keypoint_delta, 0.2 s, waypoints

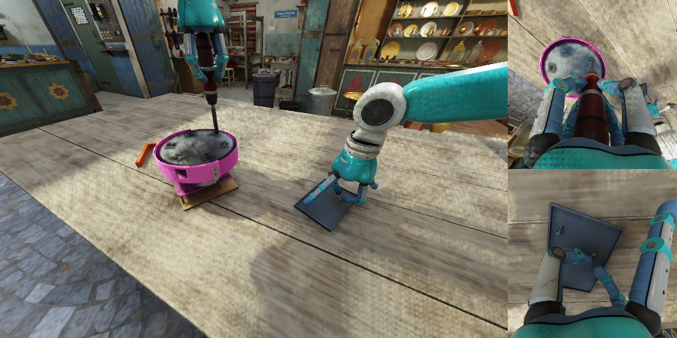R 211 299 289, 1 100 0, 28 0 -96, 8, tips 0 -10 111, 95 0 110, 0 11 111, -94 0 110. L -98 58 415, 1 100 0, 42 -1 91, 23, tips 0 18 122, 19 0 122, 0 -18 122, -16 0 122. Base. Head 7 37. Camera 321, 0 60 80, 100 0 0

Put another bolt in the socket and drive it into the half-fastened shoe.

R500509501503501497497501504t500500500i502500498m500500500r497500498 L500504501493501485505500512t501476485i465500475m507533476r530499480 B500500500 E499500
